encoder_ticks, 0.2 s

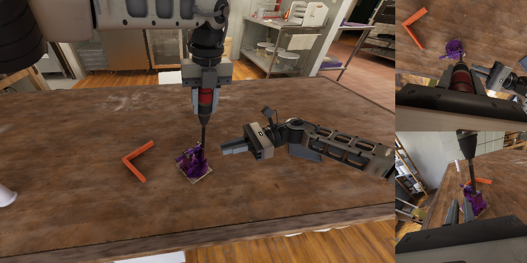R joints 48 57 -64 90 -32 58 -94, 441 -136 126, 1 97 -23, 100 -1 0, 12. L joints 116 -9 -112 56 -54 85 58, 482 -76 247, 1 1 -100, 0 -100 -1, 37. Torso joints 353. Base. Camera 124 -11 475, 76 -10 -65, -13 -99 0
2589,2699,1324,3076,1689,2711,982,12,3373,1946,771,2685,1430,3015,2710,37,353,0,0,2048

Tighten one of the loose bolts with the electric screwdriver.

2589,2699,1324,3076,1689,2711,982,12,3375,1946,769,2685,1433,3015,2727,0,353,0,0,2048
